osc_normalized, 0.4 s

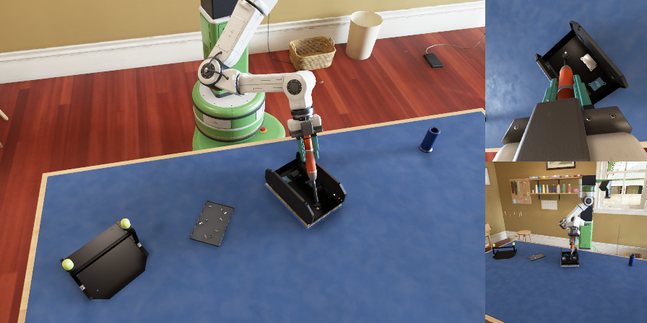R 821 -125 908, 56 -6 -83, -31 -94 -14, 30. Base. Camera 1461 -676 1819, -59 29 -75, 45 90 0

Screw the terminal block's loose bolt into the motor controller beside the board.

[0.112, -0.010, 0.101, 0.022, 0.238, 0.009, 1.00, 0.000, 0.000, 0.000]
